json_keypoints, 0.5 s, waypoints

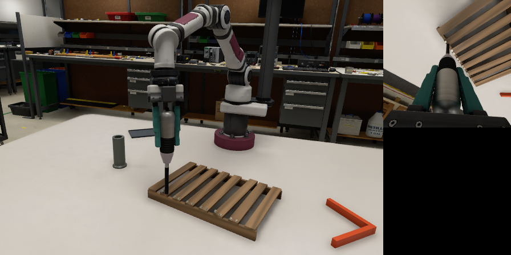R 523 -100 181, 16 11 -98, -58 82 0, 36. Camera 1126 136 428, -91 -27 -31, -29 96 3
{"arm": {"points": [504.1, -113.3, 298.5, 539.5, -123.0, 180.9, 507.3, -77.5, 180.7]}}

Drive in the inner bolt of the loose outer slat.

{"arm": {"points": [504.1, -113.4, 297.4, 536.2, -119.3, 179.7, 509.8, -81.9, 179.5]}}
